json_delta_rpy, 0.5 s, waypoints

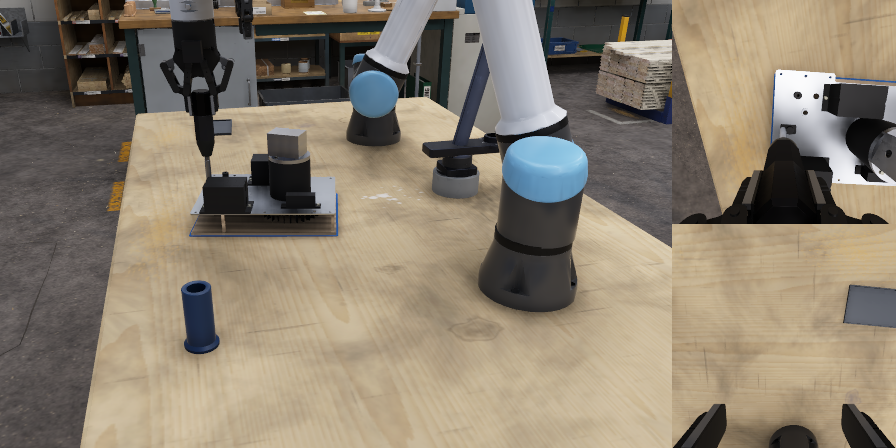R 398 -390 302, -2 -1 -100, 0 -100 1, 85. L 528 0 228, -2 -1 -100, -99 17 2, 34. Camera 562 1199 510, -22 -88 -41, -97 24 0

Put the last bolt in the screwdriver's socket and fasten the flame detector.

{"right": {"position": {"x": 0.1, "y": 0.2, "z": -0.3}}, "left": {"position": {"x": -0.3, "y": 0.1, "z": -5.4}, "rotation": {"roll": -0.2, "pitch": -0.1, "yaw": 0.0}, "grip": 0.28}}
